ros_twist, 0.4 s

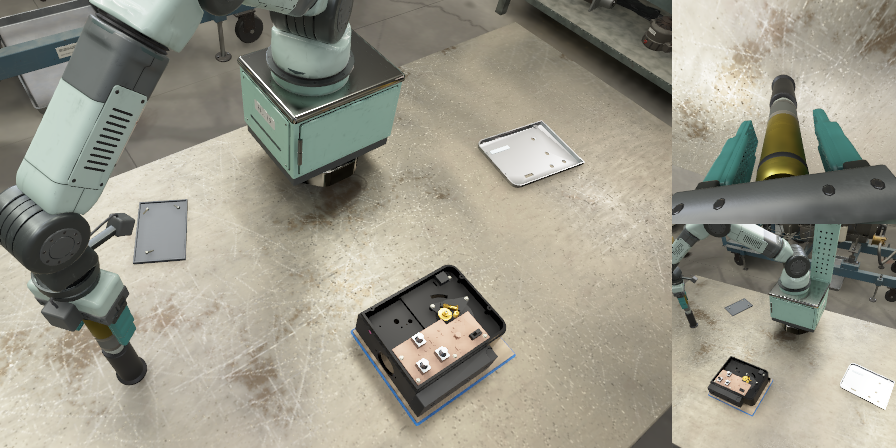R 257 -536 170, 0 0 -100, 78 63 0, 60. Camera 662 -489 829, -46 40 -80, 57 82 8

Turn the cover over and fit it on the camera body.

twist: {linear: {x: 0.002, y: 0.002, z: 0.106}, angular: {x: 0.00, y: 0.00, z: 0.00}}
gripper: {position: 0.060}
